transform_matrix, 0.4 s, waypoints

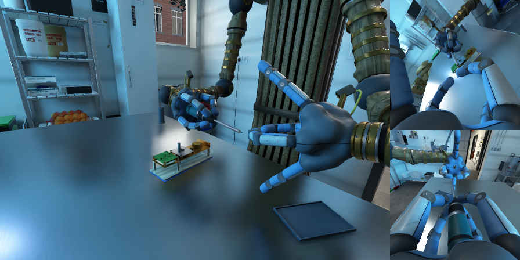R 580 108 206, 2 99 -14, 76 -10 -64, 24, tips 0 -19 177, 20 3 178, -2 24 178, -22 0 177. L 579 282 210, 0 -98 -18, -100 0 -2, 15, tips 0 17 163, 146 0 157, -1 -17 163, -144 0 160. Base. Camera 945 519 345, -57 -76 -32, -80 60 1
right matrix: 0.648 0.761 0.018 0.580 0.092 -0.103 0.990 0.108 0.756 -0.640 -0.137 0.206; gripper: 0.024; thumb: 0.000 -0.019 0.177; index: 0.020 0.003 0.178; middle: -0.002 0.024 0.178; ring: -0.022 0.000 0.177
left matrix: -0.018 -1.000 0.001 0.579 -0.183 0.002 -0.983 0.282 0.983 -0.018 -0.183 0.210; gripper: 0.015; thumb: 0.000 0.017 0.163; index: 0.146 0.000 0.157; middle: -0.001 -0.017 0.163; ring: -0.144 0.000 0.160
base: 0.000 0.000 0.000

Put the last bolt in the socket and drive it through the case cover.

right matrix: 0.507 0.862 0.000 0.581 0.328 -0.193 0.925 0.086 0.797 -0.469 -0.380 0.210; gripper: 0.009; thumb: 0.004 0.006 0.160; index: -0.019 0.001 0.148; middle: 0.000 -0.016 0.149; ring: 0.015 0.003 0.149
left matrix: -0.045 -0.999 -0.001 0.580 -0.455 0.022 -0.890 0.292 0.889 -0.040 -0.456 0.216; thumb: 0.000 0.018 0.163; ring: -0.148 0.000 0.157
